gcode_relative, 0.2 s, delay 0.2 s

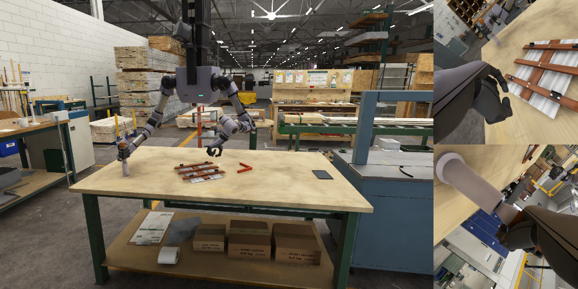R 518 -345 905, 100 7 -7, -8 99 -12, 0, tips 35 63 103, 21 37 68, 5 36 68, -11 32 64, -25 29 62. L 327 251 919, 0 0 -100, -26 97 0, 2, tips 15 -34 109, 22 -59 110, 5 -43 74, -11 -40 66, -27 -38 59. Base. Camera 1661 773 1384, -90 -34 -26, -35 94 0

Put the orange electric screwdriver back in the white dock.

T1 G91 G1 X-0.1 Y1.0 Z-5.3
T1 M100 (middle) 0.0 0.1 -0.9
T2 G91 G1 X0.0 Y0.0 Z0.0 A0.0 B0.0 C0.0 S1.2
